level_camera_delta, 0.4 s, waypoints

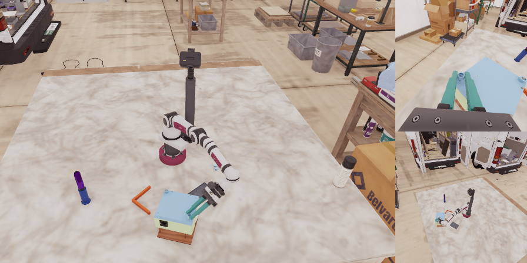R 5 1066 756, -74 50 -45, -53 0 85, 18. Camera 1292, 2 63 78, 100 -3 0

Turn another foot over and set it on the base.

R500502500500500500492
